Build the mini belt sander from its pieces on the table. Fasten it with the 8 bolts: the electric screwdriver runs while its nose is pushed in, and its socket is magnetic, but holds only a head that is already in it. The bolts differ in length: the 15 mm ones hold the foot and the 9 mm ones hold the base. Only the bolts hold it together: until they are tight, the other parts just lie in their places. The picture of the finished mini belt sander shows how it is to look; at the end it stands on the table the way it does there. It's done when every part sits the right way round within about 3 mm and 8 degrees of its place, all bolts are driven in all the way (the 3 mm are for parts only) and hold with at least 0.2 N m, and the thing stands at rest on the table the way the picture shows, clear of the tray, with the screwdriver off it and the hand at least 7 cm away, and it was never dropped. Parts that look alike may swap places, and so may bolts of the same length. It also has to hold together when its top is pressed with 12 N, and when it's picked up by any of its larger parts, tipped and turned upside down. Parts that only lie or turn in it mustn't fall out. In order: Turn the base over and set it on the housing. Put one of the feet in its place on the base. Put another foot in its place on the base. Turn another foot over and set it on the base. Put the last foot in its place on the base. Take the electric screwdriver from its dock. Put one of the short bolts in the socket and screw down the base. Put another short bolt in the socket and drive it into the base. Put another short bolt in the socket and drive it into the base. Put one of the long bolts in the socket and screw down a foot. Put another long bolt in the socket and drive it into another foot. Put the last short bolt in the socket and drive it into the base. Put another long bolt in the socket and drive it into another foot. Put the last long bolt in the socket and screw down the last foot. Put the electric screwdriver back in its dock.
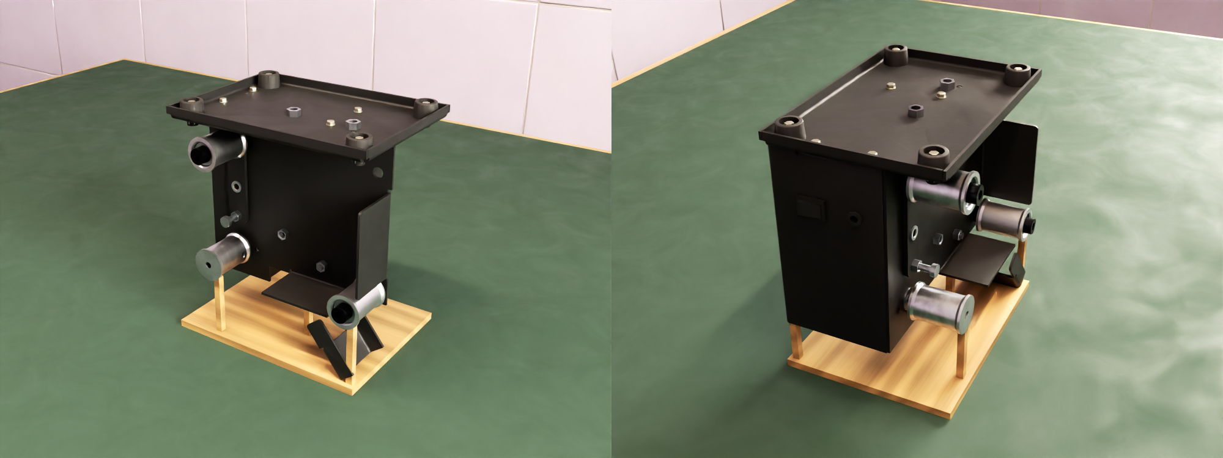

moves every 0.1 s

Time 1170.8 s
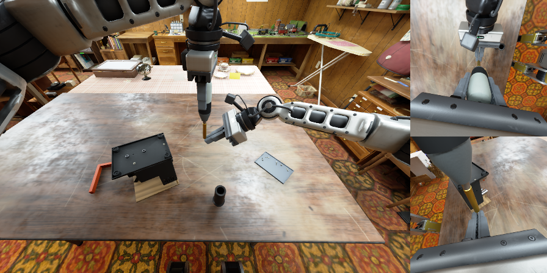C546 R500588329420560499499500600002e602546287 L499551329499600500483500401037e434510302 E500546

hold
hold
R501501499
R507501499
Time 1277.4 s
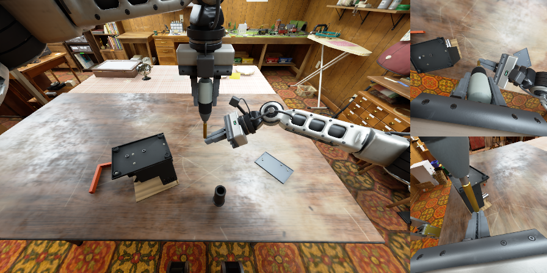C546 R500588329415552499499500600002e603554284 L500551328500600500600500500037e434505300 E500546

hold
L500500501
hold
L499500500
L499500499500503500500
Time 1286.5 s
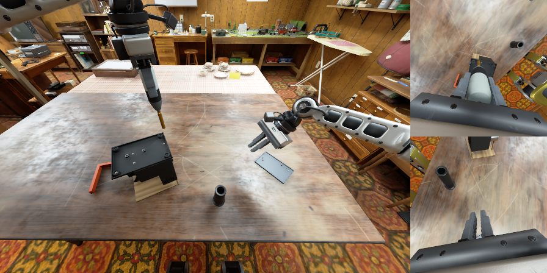C546 R547605333448585498461479590011e614547275 L462546335500600501546501411037e407508291 E500546

R551521508509487482500 L475507505499487500500
R551521508507487483500 L489511502499493500500
R552521507506487483500 L498507500
R552521506505487483500
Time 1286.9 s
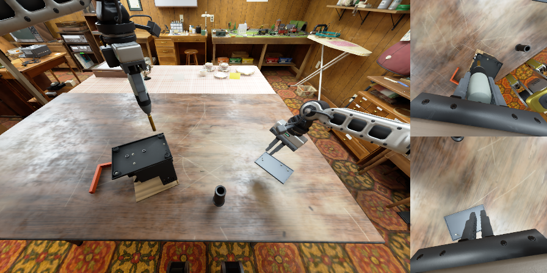C546 R569615337472596500439482577011e615546273 L455550336499600499558500418037e403510289 E500546

R550523504503486483500
R546525504502486484500
R535527503501488486500
R523527502500491489500
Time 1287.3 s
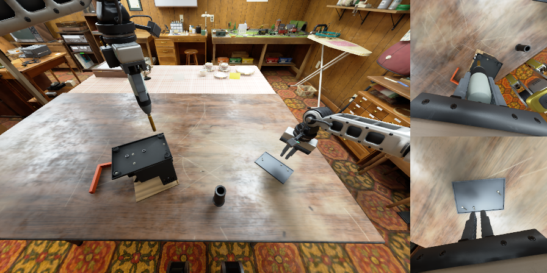C546 R588626339494600500422495563011e614547274 L455550336499600499558500418037e403510289 E500546

R511523501500495494500
R503516500
R500508499
hold
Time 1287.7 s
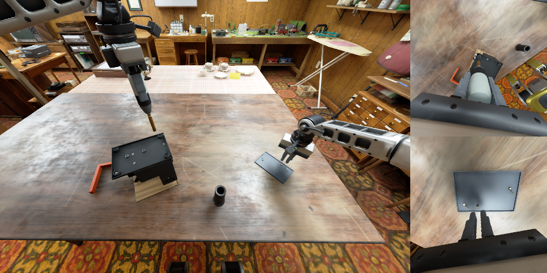C546 R591633339500600500419500559011e612550275 L455550336499600499558500418037e403510289 E500546

hold
R500500500
hold
L500499500
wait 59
R499501499 L501500500
R498503498500499499500 L503503502
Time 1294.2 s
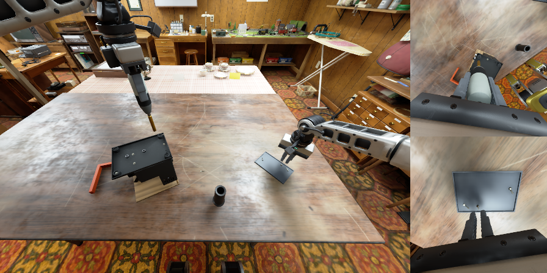C546 R591633339500600500420500560011e612550275 L455550336500600499558500418037e403510290 E500546

R497506496 L504506503
R496509495500498500500 L505507504
R496510495 L504506504
R497508496500498500500 L503504502
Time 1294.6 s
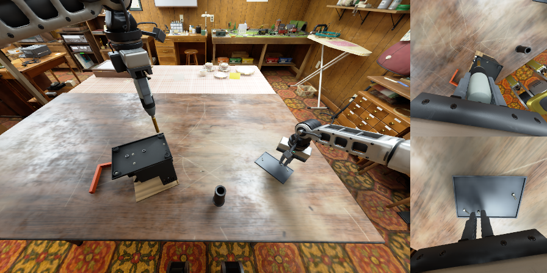C546 R590636337500600500418500558011e612552275 L457553338499600499558500418037e404512291 E500546

R498506497 L501503501
R499505499
R500505500 L500500500
R501505500 L500499499
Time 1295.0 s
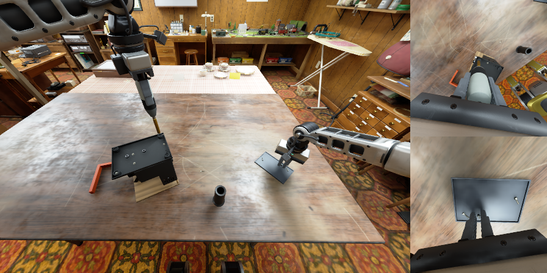C546 R589639336500600500418500557011e611553275 L457554338499600499558500418037e405512291 E500546

R500504500 L500499498
L501499499
L501499501
L500499501
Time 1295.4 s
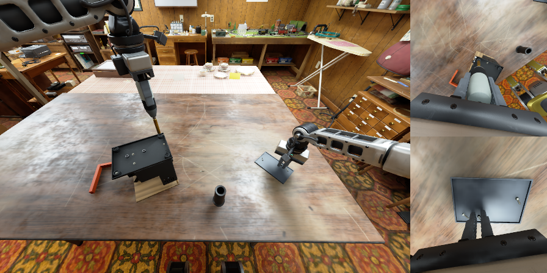C546 R589640337500600500418500557011e611553276 L457555338500600500558500418037e405512291 E500546

L499499500
hold
L501500499
L501500500
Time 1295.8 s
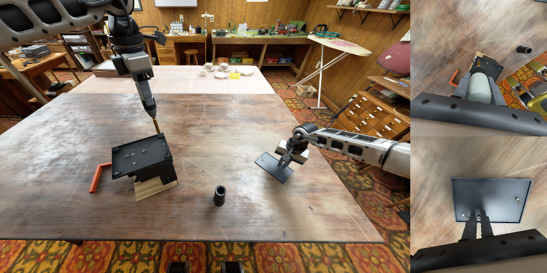C546 R589640337500600500418500557011e611553276 L457555338499600499558500418037e404512291 E500546

L500499501
L499499500
hold
L501499500
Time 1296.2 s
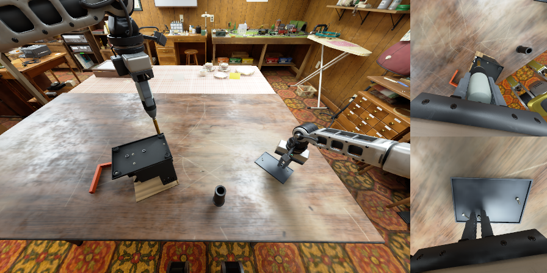C546 R589640337500600500418500557011e611553276 L457555338499600499558500418037e404512291 E500546

L502499501
L501499501
L499499500
L499499499
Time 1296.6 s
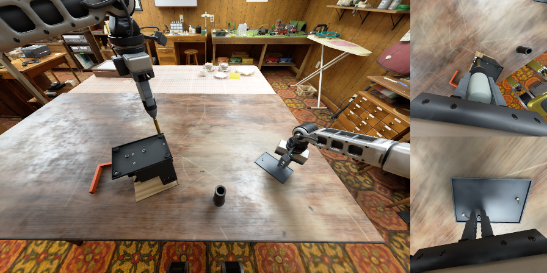C546 R589640337500600500418500557011e611553276 L457555338499600499558500418037e404512291 E500546

L501500499
L501500500
L500500500
hold
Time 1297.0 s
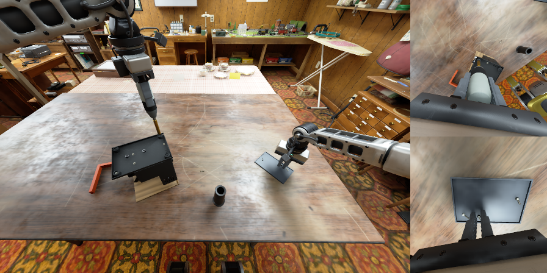C546 R589640337500600500418500557011e611553276 L457555338499600499558500418037e404513291 E500546

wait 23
R500501499500500500497
hold
hold
hold
hold
hold
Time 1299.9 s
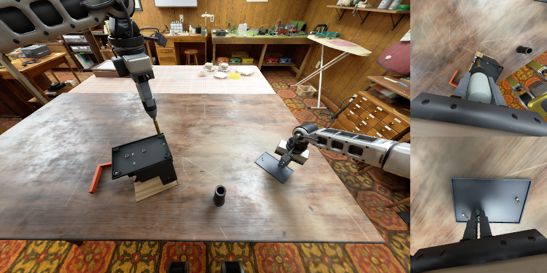C546 R589640336500600500418500557007e611553275 L457555338500600499558500418037e404513291 E500546

R500501500500500500500
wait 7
R499500499
R498500499
R497500498 L500499500
R495500497e501496501
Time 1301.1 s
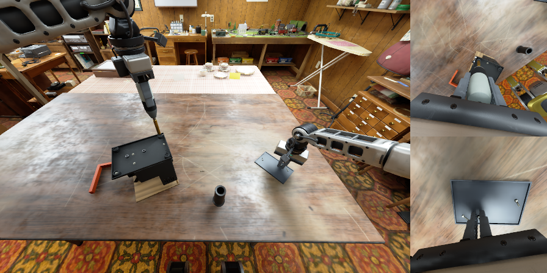C546 R588640336500600500418500557007e611553275 L457555338499600499558500418037e404513291 E500546

R494500497
R494500497
R495500497
R496500498
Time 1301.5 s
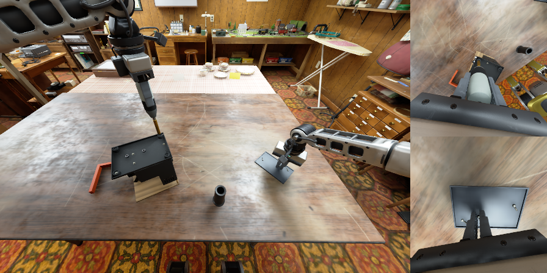C546 R586640335500600500418500557007e612552275 L457555338499600499558500418037e404513291 E500546

R497500499
R498500499500500500504
hold
hold
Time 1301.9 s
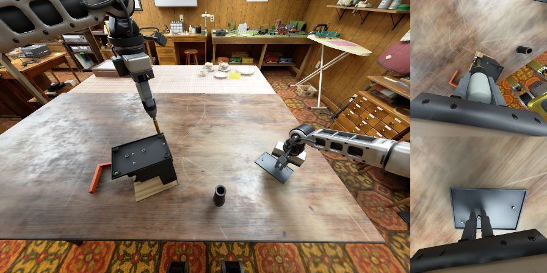C546 R585640334500600500418500557011e612552275 L457555338499600499558500418037e404512291 E500546

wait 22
L501500500
L501501501
L500502501
L500502500
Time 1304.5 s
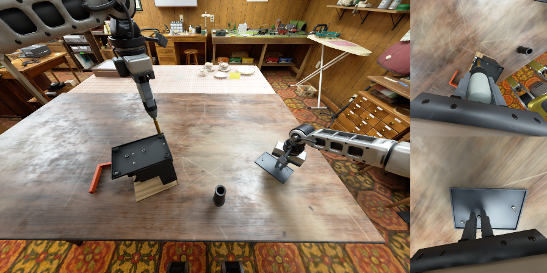C546 R585640334500600500418500557011e612552275 L457556338499600499558500418037e404513291 E500546

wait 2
L500499500
hold
L500500501
hold
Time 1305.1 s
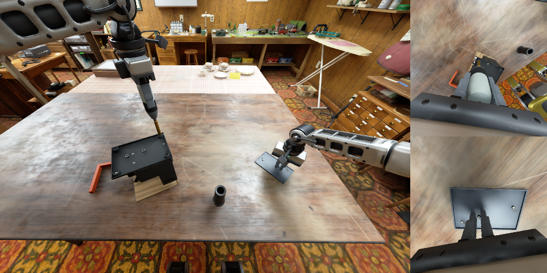C546 R585640334500600500418500557011e612552275 L457557339500600499558500418037e404513291 E500546

hold
L499499499
hold
L499499498
L501499498
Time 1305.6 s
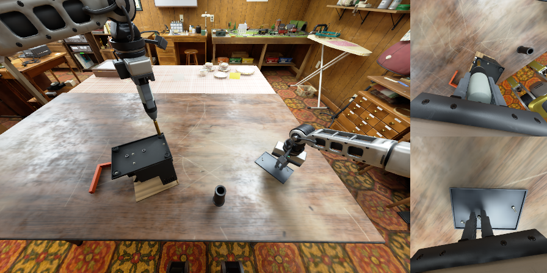C546 R585640334500600500418500557011e612552275 L457557338499600499558500418037e404513291 E500546

L502499499
L503499500
L502499501e502496500
L500499502
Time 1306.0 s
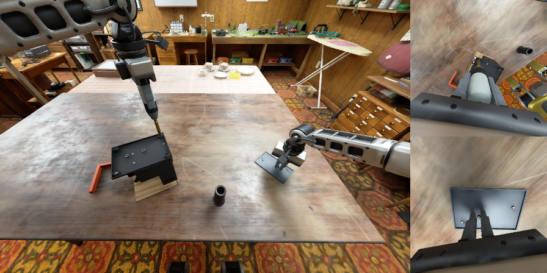C546 R585640334500600500418500557011e612552275 L458557338499600499558500418037e405513291 E500546

L499498502
L499499501
L499500499
L500501498
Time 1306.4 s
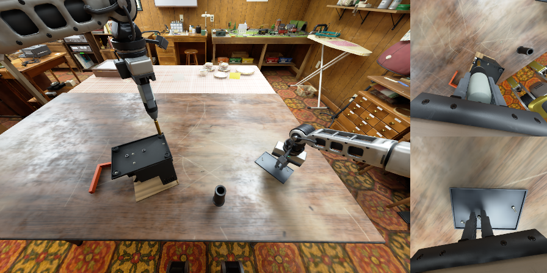C546 R585640334500600500418500557011e612552275 L457557339499600499558500418037e404512291 E500546

L500502499
L500504500
L500506500
L500507500
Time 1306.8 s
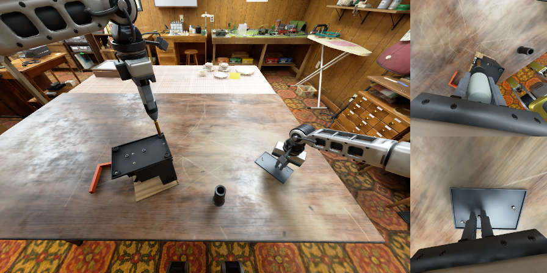C546 R585640334500600500418500557011e612552276 L457558339500600500558500418037e404513291 E500546

hold
L499506499
hold
hold
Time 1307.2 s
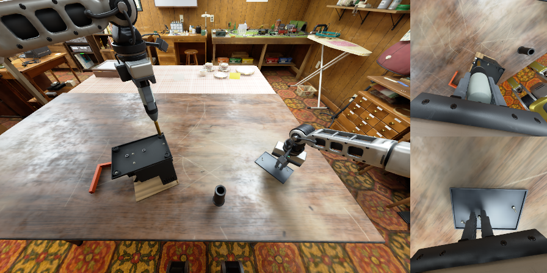C546 R585640334500600500418500557011e612552276 L457558339500600500558500418037e404513291 E500546

L500505500
hold
hold
hold
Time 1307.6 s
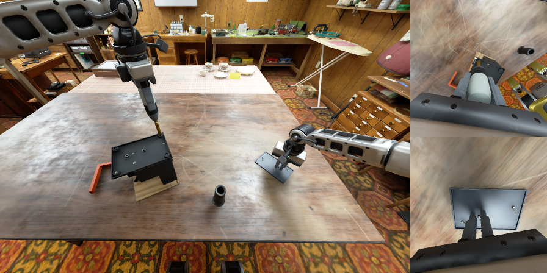C546 R585640334500600500418500557011e612552276 L457559338500600500558500418037e404513291 E500546

hold
L500504500
hold
hold
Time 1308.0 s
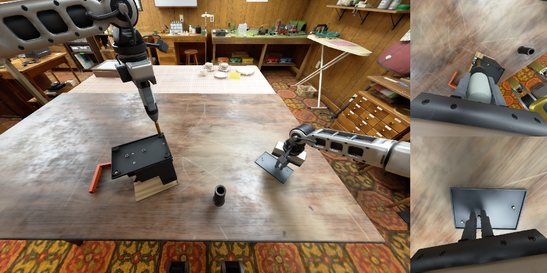C546 R585640334500600500418500557011e612552276 L457559339499600500558500418037e404513291 E500546

hold
hold
L500504500
hold
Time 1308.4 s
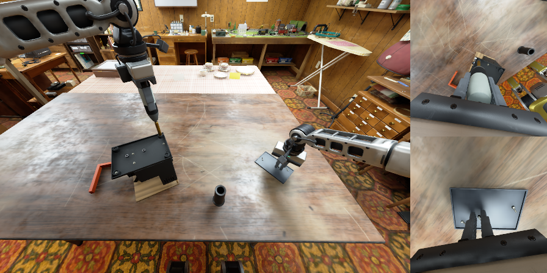C546 R585640334500600500418500557011e612552276 L457559339499600500558500418037e404513291 E500546

hold
hold
hold
hold
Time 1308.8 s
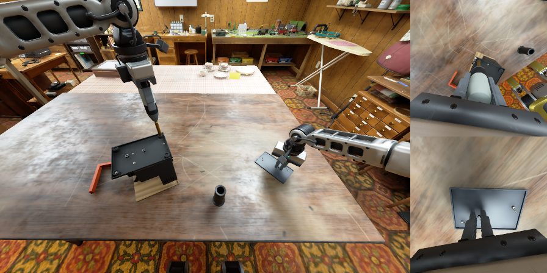C546 R585640334500600500418500557011e612552276 L457559338499600500558500418037e404513292 E500546

hold
hold
hold
hold
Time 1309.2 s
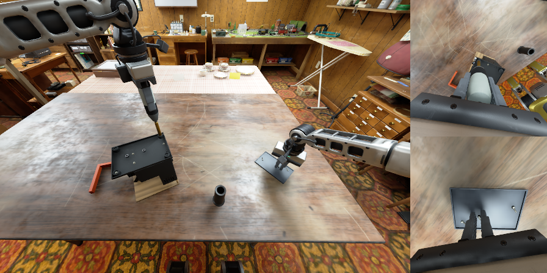C546 R585639334500600500418500557011e612552276 L457559338499600500558500418037e404513292 E500546

hold
hold
hold
hold
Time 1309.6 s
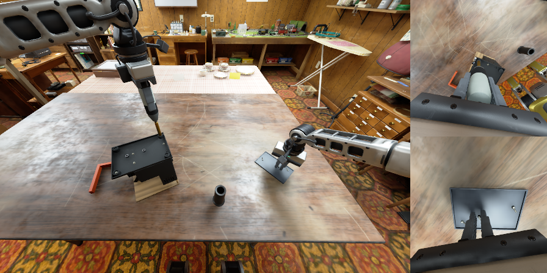C546 R585639334500600500418500557011e612552276 L457559338499600500558500418037e404513292 E500546

hold
hold
hold
hold
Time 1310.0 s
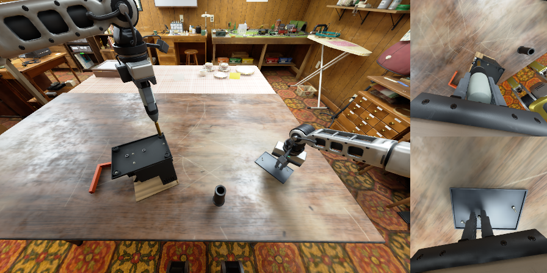C546 R585639334500600500418500557011e612552276 L457559338499600500558500418037e404513292 E500546

L500505500
hold
hold
hold
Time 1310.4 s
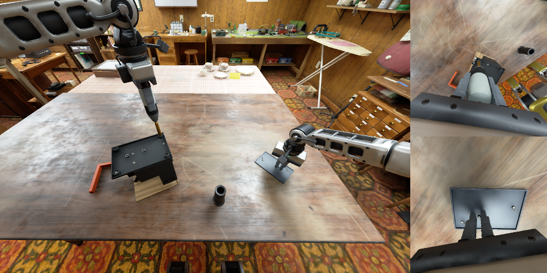C546 R585639334500600500418500557011e612552276 L457559338499600500558500418037e404513292 E500546

hold
hold
hold
hold
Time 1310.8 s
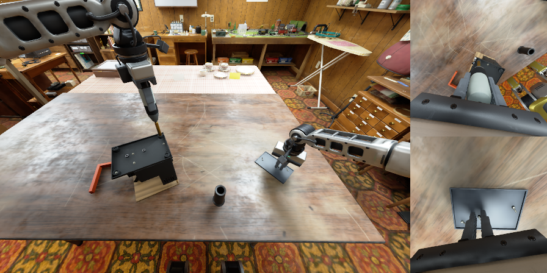C546 R585639334500600500418500557011e612552276 L457559338499600500558500418037e404513292 E500546

hold
L500505500
hold
hold
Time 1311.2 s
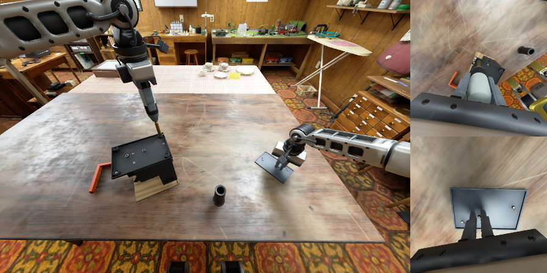C546 R585639334500600500418500557011e612552276 L457559338499600500558500418037e404514292 E500546

hold
hold
hold
hold
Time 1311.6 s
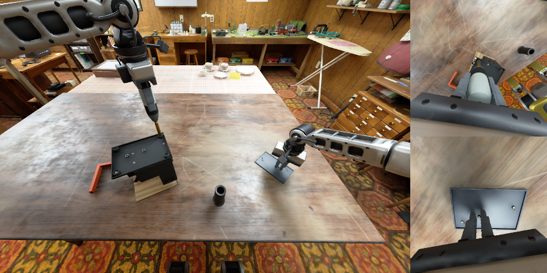C546 R585639334500600500418500557011e612552276 L457559338499600500558500418037e404513292 E500546

hold
hold
L500506500
hold
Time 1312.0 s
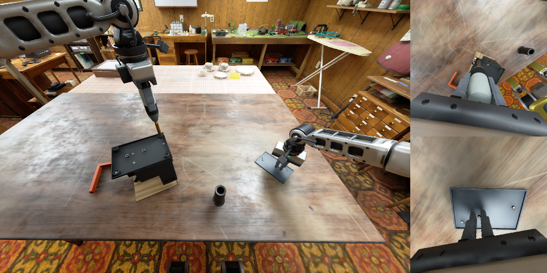C546 R585639334500600500418500557011e612552276 L457559338499600500558500418037e404514292 E500546

hold
hold
hold
hold
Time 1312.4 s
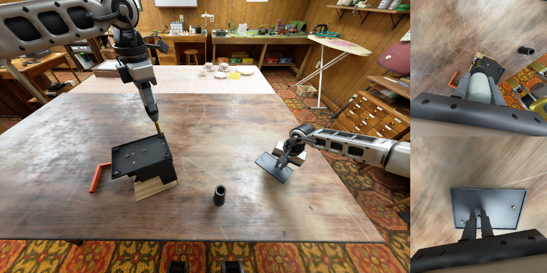C546 R585639334500600500418500557011e612552276 L457559338499600500558500418037e404514292 E500546

hold
L499506501
hold
hold
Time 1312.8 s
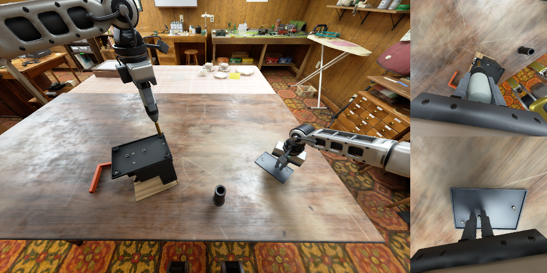C546 R585639334500600500418500557011e612552276 L457559339500600500558500418036e404514292 E500546

L500506500
hold
hold
hold
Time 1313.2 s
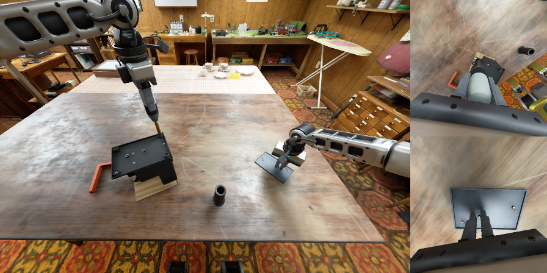C546 R585639334500600500418500557011e612552276 L457559339500600500558500418037e404514292 E500546

hold
hold
hold
hold
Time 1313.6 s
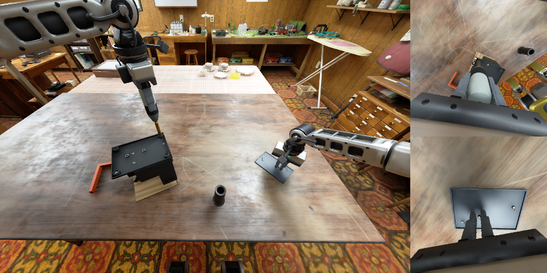C546 R585639334500600500418500557011e612552276 L457559339500600500558500418037e404514292 E500546

hold
hold
hold
hold
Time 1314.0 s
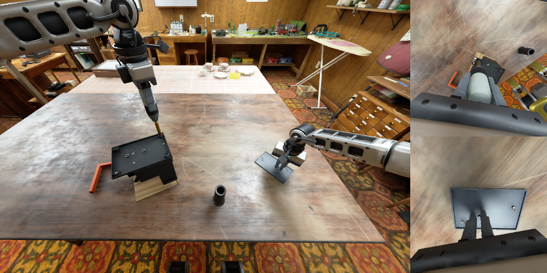C546 R585639334500600500418500557011e612552276 L457559339500600500558500418037e404514292 E500546

hold
hold
L499507500
hold
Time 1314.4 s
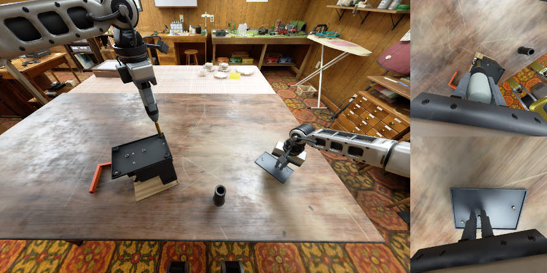C546 R585639334500600500418500557011e612552276 L457559339500600500558500418037e404514292 E500546

hold
hold
hold
hold
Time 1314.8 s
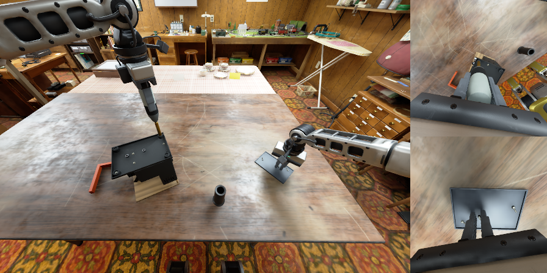C546 R585639334500600500418500557011e612552276 L457559339500600500558500418036e404514292 E500546

hold
hold
hold
hold
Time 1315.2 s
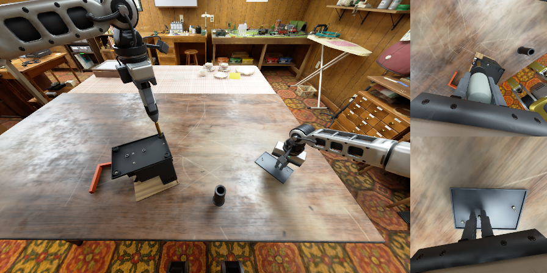C546 R585639334500600500418500557011e612552276 L457559339500600500558500418037e404514292 E500546

hold
hold
hold
hold
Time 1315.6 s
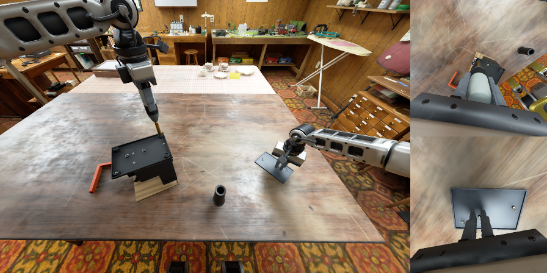C546 R585639334500600500418500557011e612552276 L457559339500600500558500418037e404514292 E500546

hold
hold
hold
hold
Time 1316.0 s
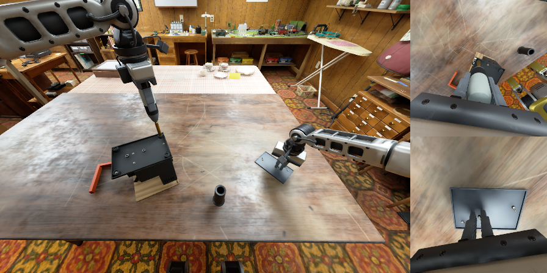C546 R585639334500600500418500557011e612552276 L457559339500600500558500418037e404514292 E500546

hold
hold
hold
hold
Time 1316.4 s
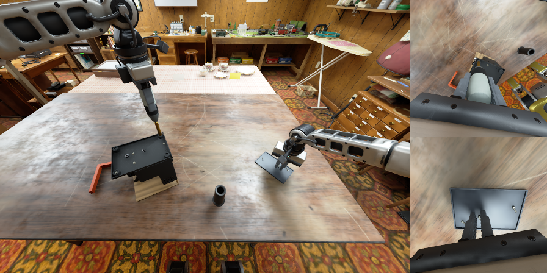C546 R585639334500600500418500557011e612552276 L457559339500600500557500418037e404514292 E500546

hold
hold
hold
hold
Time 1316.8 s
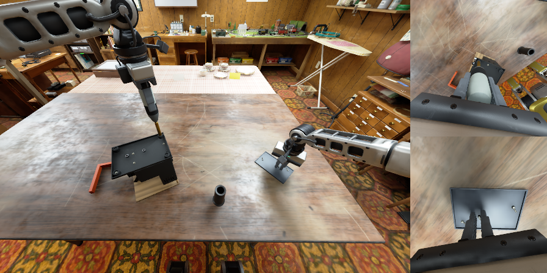C546 R585639334500600500418500557011e612552276 L457559339500600500558500418037e404514292 E500546

hold
hold
hold
hold
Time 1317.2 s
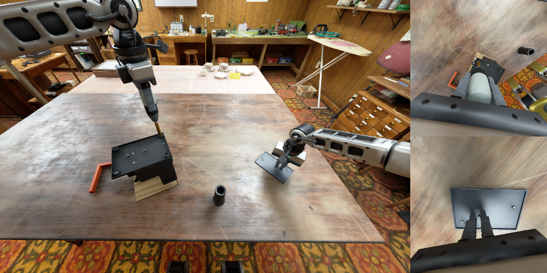C546 R585639334500600500418500557011e612552276 L457559339500600500558500418037e404514291 E500546

hold
hold
hold
hold
